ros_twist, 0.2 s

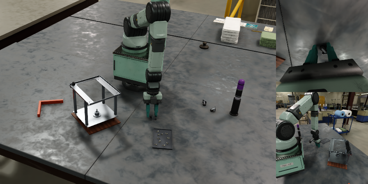R 294 209 19, 18 9 -98, -47 88 0, 32. Camera 1627 648 1026, -79 -31 -53, -39 92 4

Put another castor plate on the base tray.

twist: {linear: {x: 0.000, y: 0.001, z: -0.009}, angular: {x: 0.00, y: 0.00, z: 0.00}}
gripper: {position: 0.032}
